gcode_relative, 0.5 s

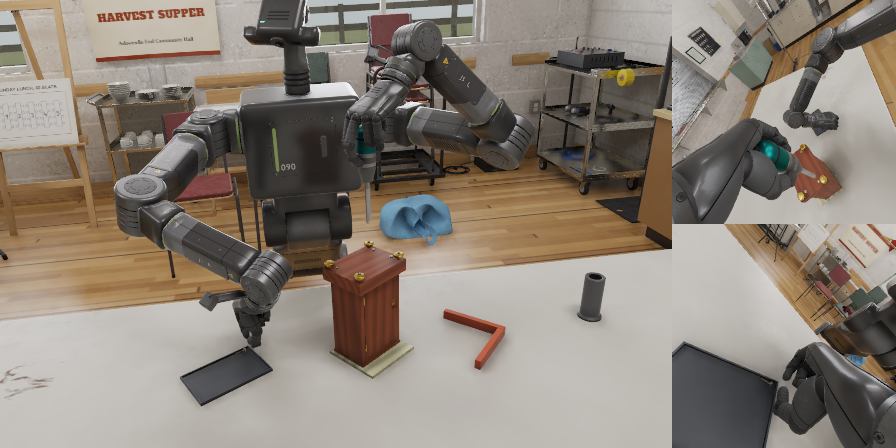R 426 -157 20, 0 -1 -100, -94 -34 0, 2, tips 17 34 106, 18 60 108, 6 43 74, -10 41 66, -21 39 60. L 405 96 378, 2 -4 -100, -50 86 -5, 26, tips 15 -28 124, 23 -68 125, 6 -70 125, -10 -43 56, -21 -42 51. Base. Camera 1331 -71 654, -91 10 -40, 13 99 -5

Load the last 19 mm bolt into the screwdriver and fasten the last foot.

T1 G91 G1 X0.7 Y-1.8 Z-2.0 A0.0 B0.1 C0.5 S2.5
T2 G91 G1 X0.0 Y0.0 Z0.0 A0.0 B0.0 C0.0 S11.6
T2 M100 (thumb) 1.3 0.0 0.0
